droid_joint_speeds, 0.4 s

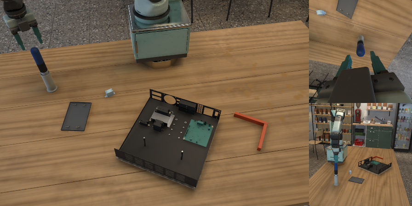R joints 61 36 -19 95 14 52 -111, 141 -521 263, 0 0 -100, 44 -90 0, 58. Camera 1050 -163 892, -64 8 -76, 15 99 -2

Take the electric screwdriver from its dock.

[0.02, 0.06, 0.02, 0.03, 0.02, -0.08, -0.02, 0.38]
